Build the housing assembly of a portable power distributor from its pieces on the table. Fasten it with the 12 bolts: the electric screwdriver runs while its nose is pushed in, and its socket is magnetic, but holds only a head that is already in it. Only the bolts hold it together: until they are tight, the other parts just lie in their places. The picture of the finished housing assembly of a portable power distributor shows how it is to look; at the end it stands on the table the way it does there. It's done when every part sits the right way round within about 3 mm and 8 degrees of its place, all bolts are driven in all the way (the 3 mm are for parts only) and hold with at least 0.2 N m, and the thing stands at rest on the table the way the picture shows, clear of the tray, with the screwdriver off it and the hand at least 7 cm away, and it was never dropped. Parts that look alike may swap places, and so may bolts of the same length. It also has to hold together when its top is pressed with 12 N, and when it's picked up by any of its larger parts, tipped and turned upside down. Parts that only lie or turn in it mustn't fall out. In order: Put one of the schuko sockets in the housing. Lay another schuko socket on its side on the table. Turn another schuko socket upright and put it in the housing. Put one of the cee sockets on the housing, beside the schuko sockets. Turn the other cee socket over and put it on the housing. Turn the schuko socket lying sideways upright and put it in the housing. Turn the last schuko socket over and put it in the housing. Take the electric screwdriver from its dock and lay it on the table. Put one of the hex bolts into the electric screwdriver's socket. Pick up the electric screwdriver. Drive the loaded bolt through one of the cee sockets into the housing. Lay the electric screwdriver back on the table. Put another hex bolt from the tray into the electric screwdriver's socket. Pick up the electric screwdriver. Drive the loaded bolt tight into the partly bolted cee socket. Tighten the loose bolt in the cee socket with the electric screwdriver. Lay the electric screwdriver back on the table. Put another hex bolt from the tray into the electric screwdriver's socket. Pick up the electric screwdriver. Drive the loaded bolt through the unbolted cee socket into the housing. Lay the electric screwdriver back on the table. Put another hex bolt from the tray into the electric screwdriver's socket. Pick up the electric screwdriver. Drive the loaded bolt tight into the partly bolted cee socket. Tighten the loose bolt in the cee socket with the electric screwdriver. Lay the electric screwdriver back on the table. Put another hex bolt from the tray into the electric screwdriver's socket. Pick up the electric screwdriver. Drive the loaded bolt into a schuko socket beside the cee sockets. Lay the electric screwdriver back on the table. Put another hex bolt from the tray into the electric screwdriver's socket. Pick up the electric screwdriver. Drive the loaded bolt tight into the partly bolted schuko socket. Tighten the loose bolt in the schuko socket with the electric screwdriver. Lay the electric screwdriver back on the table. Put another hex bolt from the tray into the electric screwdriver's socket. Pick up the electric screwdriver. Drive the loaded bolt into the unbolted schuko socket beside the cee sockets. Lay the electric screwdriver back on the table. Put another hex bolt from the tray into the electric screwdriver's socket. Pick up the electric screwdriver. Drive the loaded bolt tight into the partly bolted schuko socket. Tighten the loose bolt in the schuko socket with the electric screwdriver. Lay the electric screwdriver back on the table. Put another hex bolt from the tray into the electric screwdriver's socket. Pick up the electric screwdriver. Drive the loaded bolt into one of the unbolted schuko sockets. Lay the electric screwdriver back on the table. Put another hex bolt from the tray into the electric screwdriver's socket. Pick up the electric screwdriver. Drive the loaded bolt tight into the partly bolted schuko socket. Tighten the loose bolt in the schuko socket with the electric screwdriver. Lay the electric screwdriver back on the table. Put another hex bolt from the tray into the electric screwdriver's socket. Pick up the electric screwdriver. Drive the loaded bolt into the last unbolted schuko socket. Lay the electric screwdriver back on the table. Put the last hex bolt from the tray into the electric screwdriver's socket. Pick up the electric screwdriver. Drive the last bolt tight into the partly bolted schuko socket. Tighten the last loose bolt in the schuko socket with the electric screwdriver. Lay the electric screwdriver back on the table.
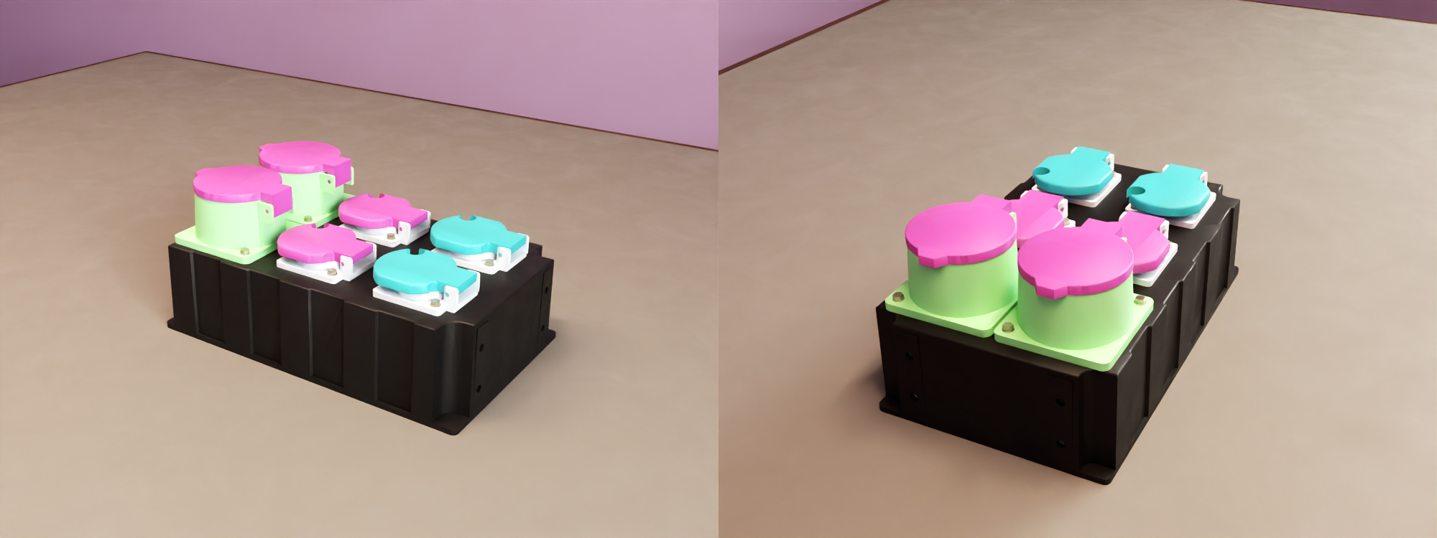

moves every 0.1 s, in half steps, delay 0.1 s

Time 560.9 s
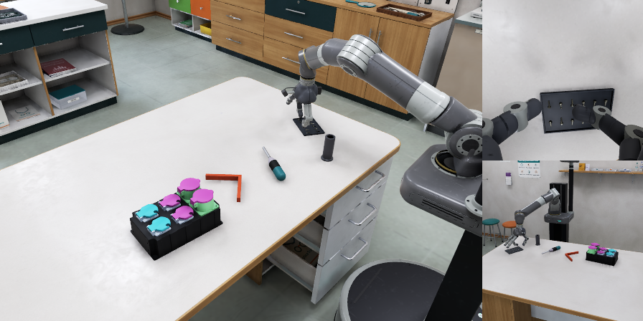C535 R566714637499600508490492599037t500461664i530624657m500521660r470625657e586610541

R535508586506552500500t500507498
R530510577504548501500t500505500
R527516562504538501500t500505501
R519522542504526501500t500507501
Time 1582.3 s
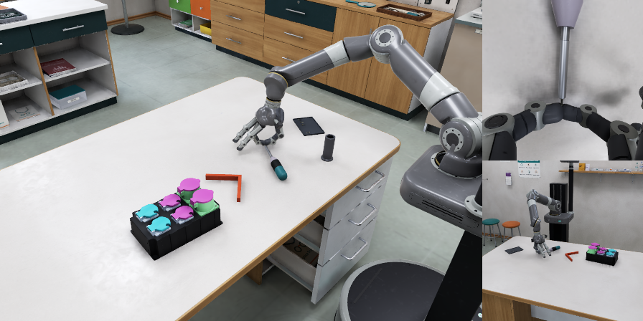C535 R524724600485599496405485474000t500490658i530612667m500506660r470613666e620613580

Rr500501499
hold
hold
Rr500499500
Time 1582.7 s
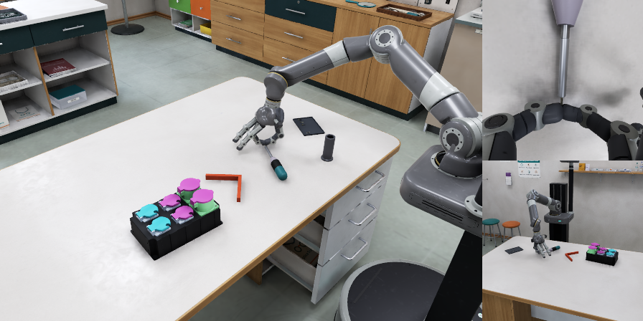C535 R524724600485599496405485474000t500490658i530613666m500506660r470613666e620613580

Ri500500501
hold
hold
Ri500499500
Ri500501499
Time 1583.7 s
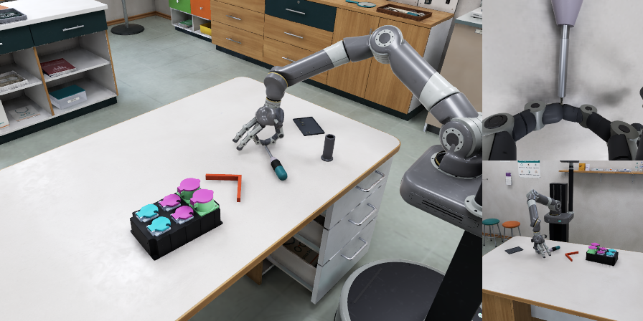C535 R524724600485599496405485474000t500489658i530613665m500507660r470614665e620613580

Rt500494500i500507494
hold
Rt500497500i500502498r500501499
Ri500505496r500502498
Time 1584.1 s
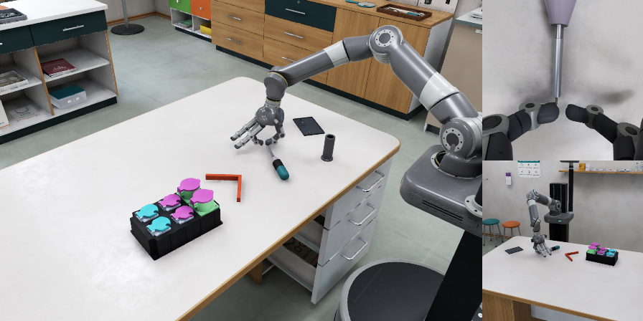C535 R524724600485599496405485474008t500483658i530622660m500514660r470623658e620613580

R500498500t500499500
R499492502t500501500i500502498
R499480504
R499460504
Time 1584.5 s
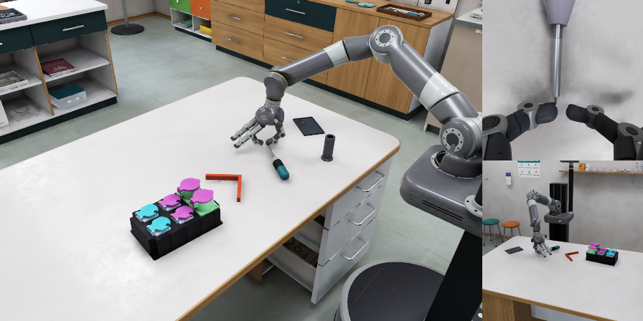C535 R523724600485599496405485474010t500481658i530625656m500515660r470623659e620613580

R500452503e513480497
R500458500
R500474500
R500488500
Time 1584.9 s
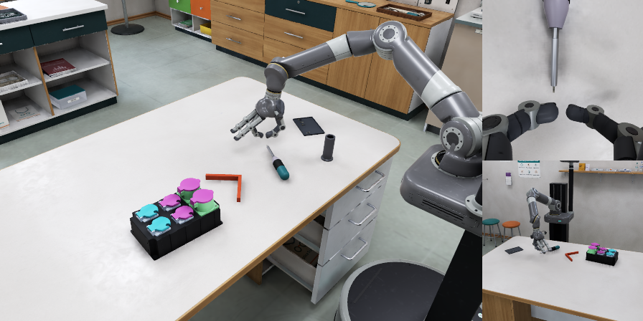C535 R523714601485599496405485474009t500482658i530625657m500515660r470623659e622608579

R500496500
hold
hold
hold
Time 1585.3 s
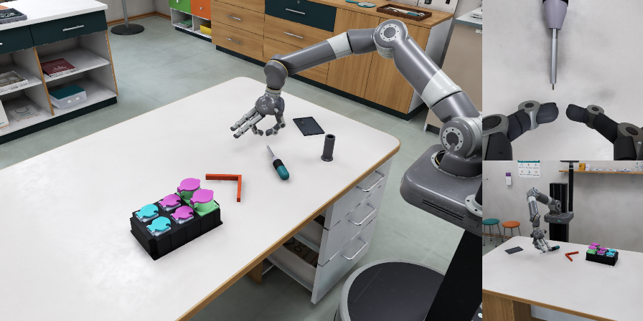C535 R523713601485599496405485474009t500482658i530625657m500515660r470623659e622608579

hold
hold
hold
hold
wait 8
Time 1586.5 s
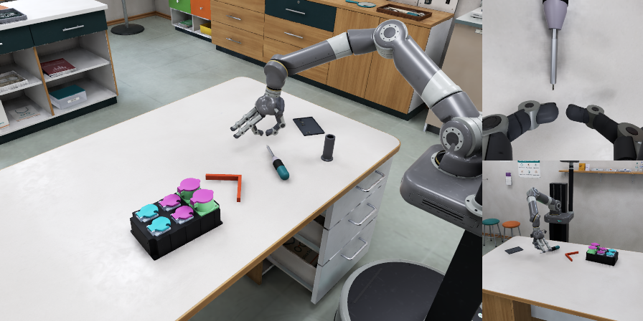C535 R523713601485599496405485474009t500482658i530625657m500515660r470623659e622608579

hold
hold
hold
hold
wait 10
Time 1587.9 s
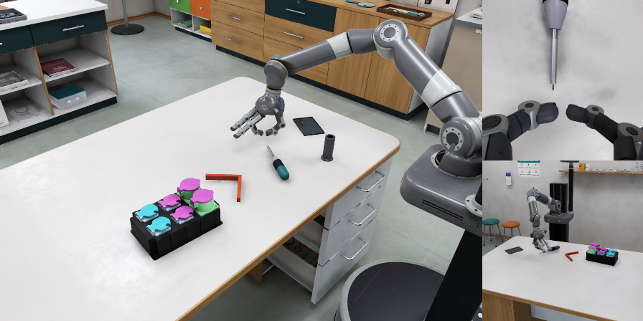C535 R523713601485599496405485474009t500482658i530625657m500515660r470623659e622608579

hold
hold
hold
hold
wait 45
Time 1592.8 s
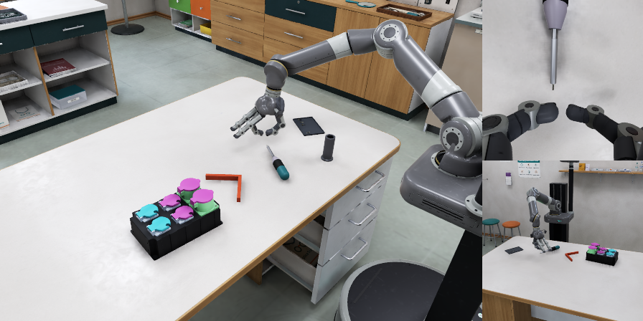C535 R523713601485599496405485474009t500482658i530625657m500515660r470623659e622608579

hold
hold
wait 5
R500502500500502500500t500501499m500499499r500502498
R503506500500506497500t500503499i500497503m500495498r500500499
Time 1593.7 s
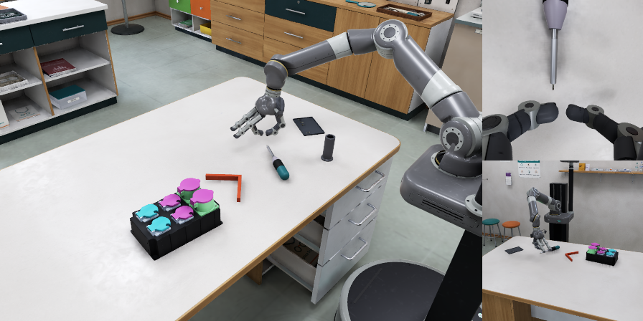C535 R523713601485599496405485474009t500482658i530625657m500515660r470623659e621608579

R505512497498510493500t500506497i500493506m500492496r500496503
R508520494499514489500t500507497i500493506m500490495r500494505
R509526492499516486500t500500501i500503497m500503502r500508493
R508530491497516487500
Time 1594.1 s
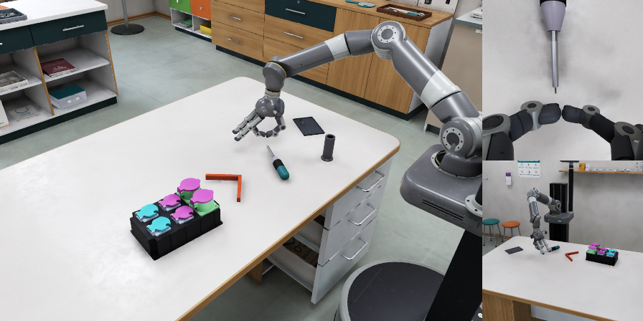C535 R525716600490599496402489481000t500487656i530619662m500508657r470615665e619609578

R505530494498510493500i500505495r500509492
R503526497500504497500r500502498
R500514500
R498506499
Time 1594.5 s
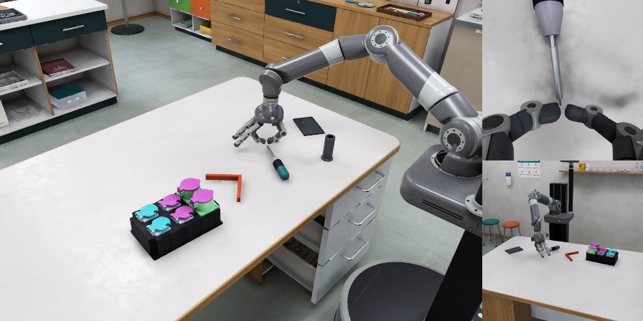C535 R526722599496600495401495489005t500485658i530624657m500513660r470625657e615612577

hold
R500500500
hold
hold
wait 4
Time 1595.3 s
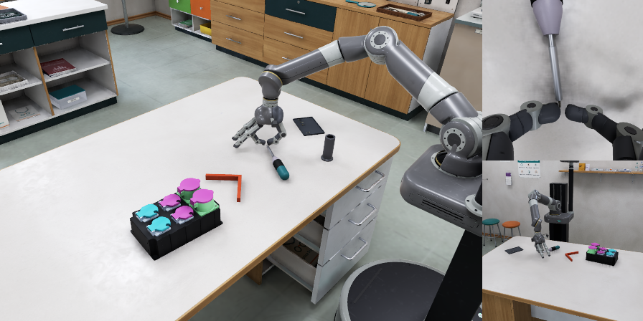C535 R526723599496600495401495489005t500485658i530624657m500513660r470624657e615613577

hold
hold
hold
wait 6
R502504501498496499500
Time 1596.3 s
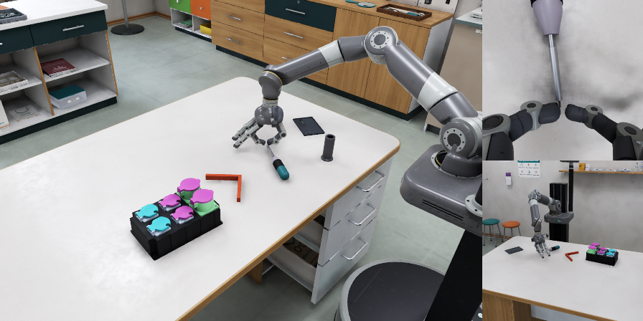C535 R526723599496600495401495489005t500485658i530624657m500513660r470624657e615613577

R503510503498488499500
R505516504500482500500
R503520505500482500500
R503518505500488500500
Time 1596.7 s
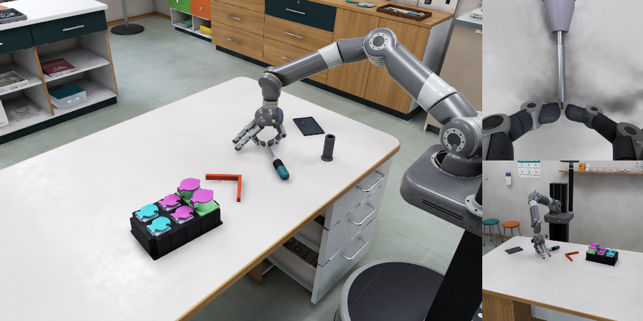C535 R526726600497600494402496479005t500485658i530624657m500513660r470624657e615615578

R502516504
R502512501
R500508500
R500506500
